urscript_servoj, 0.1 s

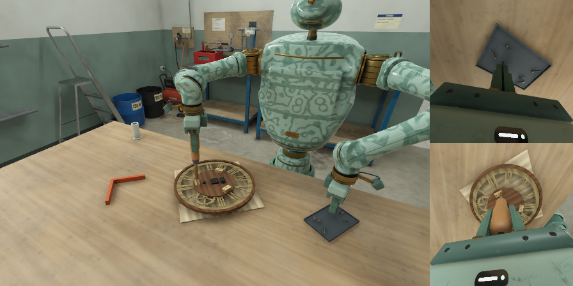R joints 88 41 -73 88 124 -123 -33, 554 -246 194, 0 0 -100, -87 -50 0, 34. L joints 102 42 -126 108 -118 67 130, 444 217 30, 1 0 -100, 98 -18 1, 2. Torso joints 285. Base. Camera 1099 160 578, -75 -45 -49, -51 86 -1
servoj([1.5429, 0.7152, -1.2810, 1.5274, 2.1576, -2.1388, -0.5697]) # right
rq_move(176) # right
servoj([1.7797, 0.7261, -2.1918, 1.8894, -2.0677, 1.1736, 2.2715]) # left
rq_move(251) # left
set_torso([0.285])
set_base([0.000, 0.000, 0.0000])

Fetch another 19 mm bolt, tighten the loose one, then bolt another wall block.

servoj([1.5429, 0.7156, -1.2855, 1.5243, 2.1536, -2.1310, -0.5458]) # right
rq_move(199) # right
servoj([1.7793, 0.7254, -2.1917, 1.8886, -2.0673, 1.1736, 2.2713]) # left
rq_move(255) # left
